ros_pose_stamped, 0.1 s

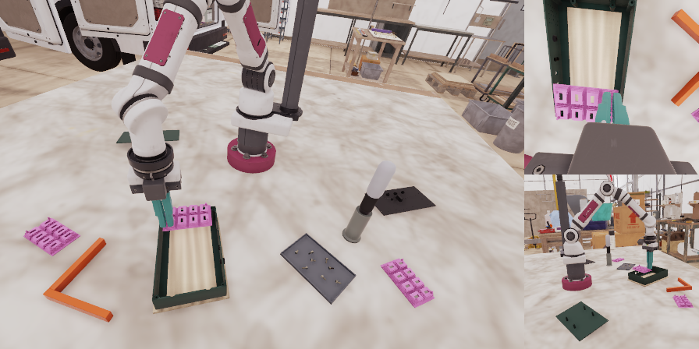R 411 -75 854, 0 0 -100, 46 -89 0, 3. Camera 697 155 1258, -78 -12 -62, -23 97 10
pose: {position: {x: 0.4106, y: -0.0755, z: 0.8544}, orientation: {x: -0.972, y: -0.236, z: 0.002, w: 0.002}}
gripper: {position: 0.0026}

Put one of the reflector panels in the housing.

pose: {position: {x: 0.4098, y: -0.0759, z: 0.8454}, orientation: {x: -0.971, y: -0.240, z: 0.006, w: 0.001}}
gripper: {position: 0.0000}
